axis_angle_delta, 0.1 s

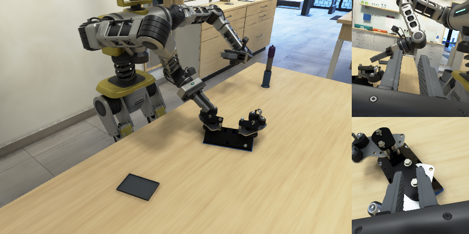R 423 -11 133, 84 2 -54, 0 -100 -5, 18. L 299 312 232, 0 -96 26, -100 -1 -4, 24. Base. Camera 919 -796 638, -55 66 -51, 77 64 0

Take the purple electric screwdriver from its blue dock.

right position: -0.1 -0.1 0.7
left position: 0.0 0.0 0.8; rotation: -0.29 0.90 -0.32 0.1
